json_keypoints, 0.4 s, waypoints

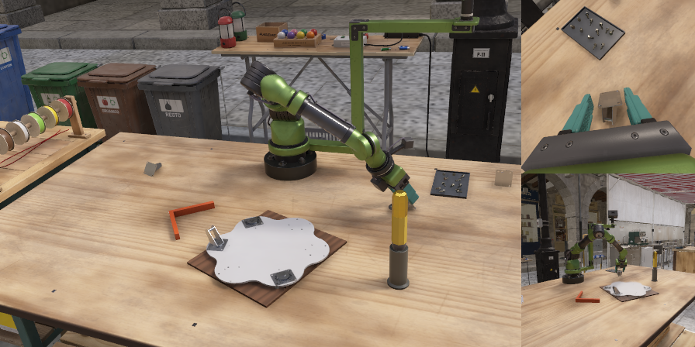R 161 387 48, -45 37 -81, 63 78 0, 56. Camera 1437 589 783, -80 -39 -45, -39 92 -10
{"arm": {"points": [215.4, 342.6, 145.6, 137.0, 357.4, 48.2, 185.0, 416.6, 48.3]}}

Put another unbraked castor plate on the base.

{"arm": {"points": [215.7, 342.5, 144.3, 138.3, 358.5, 46.8, 184.5, 415.3, 47.0]}}
